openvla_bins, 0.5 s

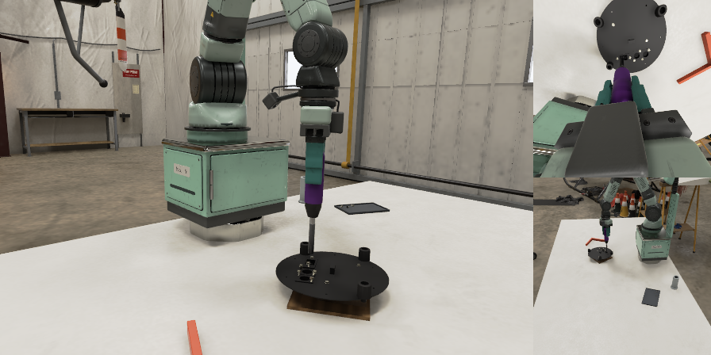R 87 -4 701, -2 98 18, -20 18 -96, 34. Camera 1091, 2 -98 -19

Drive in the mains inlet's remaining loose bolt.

122 134 112 128 128 128 0
